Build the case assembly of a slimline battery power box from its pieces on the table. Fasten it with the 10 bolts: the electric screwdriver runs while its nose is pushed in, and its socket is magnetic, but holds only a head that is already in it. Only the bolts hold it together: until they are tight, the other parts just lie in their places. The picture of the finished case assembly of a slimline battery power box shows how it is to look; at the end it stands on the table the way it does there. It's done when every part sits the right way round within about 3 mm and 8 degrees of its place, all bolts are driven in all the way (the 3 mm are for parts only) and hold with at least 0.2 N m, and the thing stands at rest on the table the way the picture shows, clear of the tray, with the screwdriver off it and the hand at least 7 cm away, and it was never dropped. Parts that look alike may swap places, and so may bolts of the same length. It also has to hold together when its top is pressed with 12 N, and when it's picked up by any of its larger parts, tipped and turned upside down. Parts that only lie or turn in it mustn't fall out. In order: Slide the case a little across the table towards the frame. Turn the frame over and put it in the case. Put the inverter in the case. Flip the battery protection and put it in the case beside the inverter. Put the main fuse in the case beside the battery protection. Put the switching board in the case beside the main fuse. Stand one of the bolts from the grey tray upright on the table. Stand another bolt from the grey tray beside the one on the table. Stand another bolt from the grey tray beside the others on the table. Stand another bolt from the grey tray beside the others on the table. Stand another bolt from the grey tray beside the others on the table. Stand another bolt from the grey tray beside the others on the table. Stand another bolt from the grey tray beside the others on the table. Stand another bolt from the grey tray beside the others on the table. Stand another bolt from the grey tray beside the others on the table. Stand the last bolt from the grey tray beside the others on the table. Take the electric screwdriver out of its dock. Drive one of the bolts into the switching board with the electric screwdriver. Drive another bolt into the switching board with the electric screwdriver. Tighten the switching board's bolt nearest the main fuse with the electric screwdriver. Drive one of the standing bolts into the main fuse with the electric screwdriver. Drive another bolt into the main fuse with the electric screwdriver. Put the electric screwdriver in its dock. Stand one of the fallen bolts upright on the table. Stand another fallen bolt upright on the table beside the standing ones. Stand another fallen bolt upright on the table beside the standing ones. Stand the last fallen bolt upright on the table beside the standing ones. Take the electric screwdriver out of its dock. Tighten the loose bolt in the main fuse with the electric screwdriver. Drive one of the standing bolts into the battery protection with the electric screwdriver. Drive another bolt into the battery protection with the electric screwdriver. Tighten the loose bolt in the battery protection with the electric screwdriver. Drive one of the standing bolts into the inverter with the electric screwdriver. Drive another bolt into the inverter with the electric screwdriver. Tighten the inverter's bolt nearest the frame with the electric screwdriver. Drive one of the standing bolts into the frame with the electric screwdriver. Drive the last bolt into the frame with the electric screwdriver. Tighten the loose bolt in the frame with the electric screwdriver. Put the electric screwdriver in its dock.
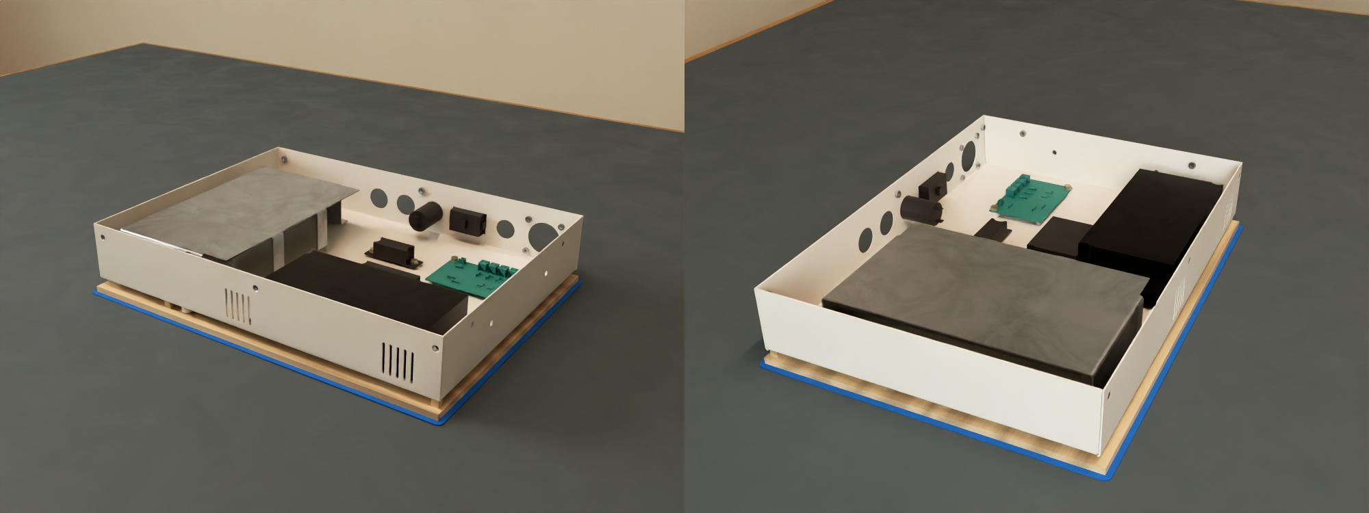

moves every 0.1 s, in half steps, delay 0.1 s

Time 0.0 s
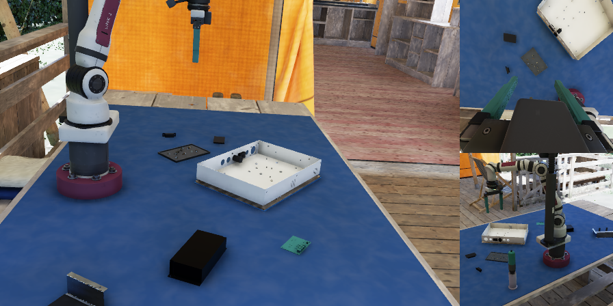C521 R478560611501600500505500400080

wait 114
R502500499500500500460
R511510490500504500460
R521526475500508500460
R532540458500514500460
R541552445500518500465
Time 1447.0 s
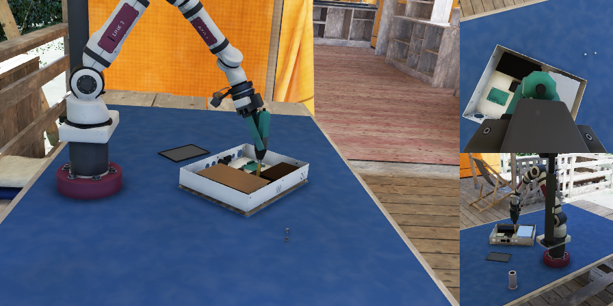C521 R531607551544588483465499406034

R500492500
R500490500
R500486500
R500486500
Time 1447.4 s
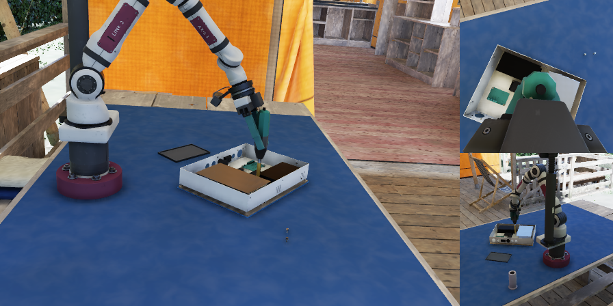C521 R531606551544588483465500406034

R500484500
R500482500
R500486500
R500490500
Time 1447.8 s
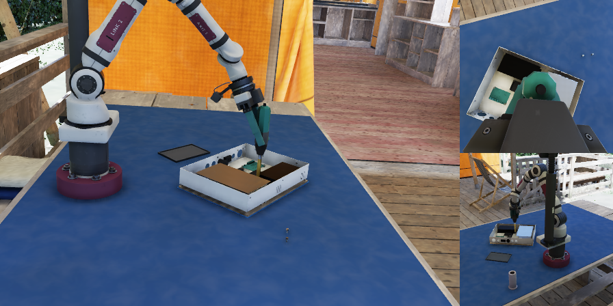C521 R531603551544588483465500406034

R500492500
hold
R500498500
hold
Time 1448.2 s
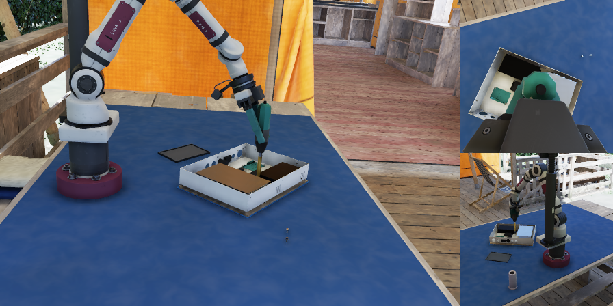C521 R531601551544588483465499406034

hold
hold
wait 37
R500496500
R497488499
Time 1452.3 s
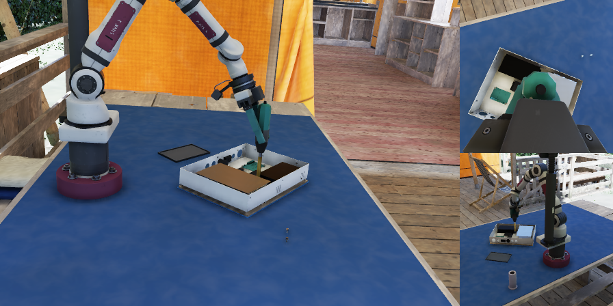C521 R531602551544588483465499406034

R497478499
R496466497
R495458496
R503456489500498500500
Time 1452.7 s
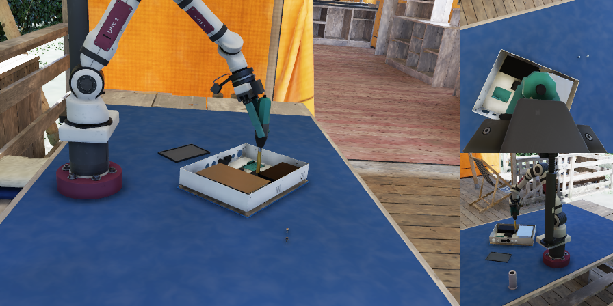C521 R530595550544588483465500406034

R512458480501494502500
R525468462500490504500
R537478442500484504500
R539490428499480503500
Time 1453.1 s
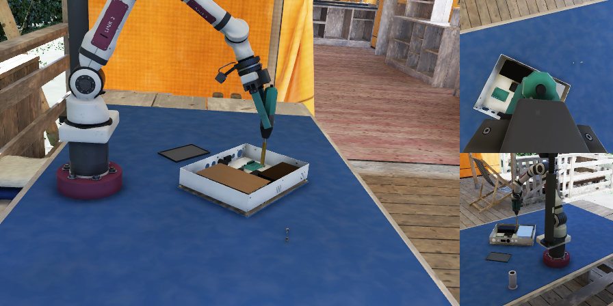C521 R534589544542590486471499404034

R537498420499480503500
R534504414500480500500
R532506409500478500500
R525512406499478498500
